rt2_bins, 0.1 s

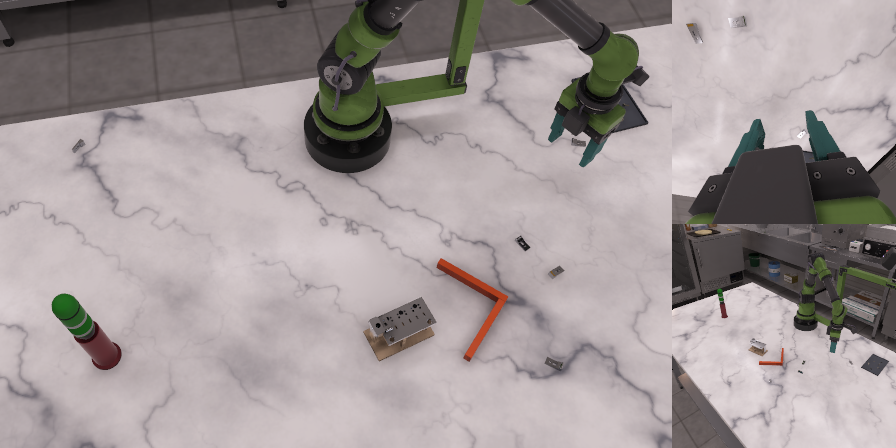R 182 362 118, 0 0 -100, -87 -49 0, 60. Camera 816 -187 1096, -49 10 -86, 20 98 0

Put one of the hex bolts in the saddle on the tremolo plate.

0 115 143 125 128 128 130 93
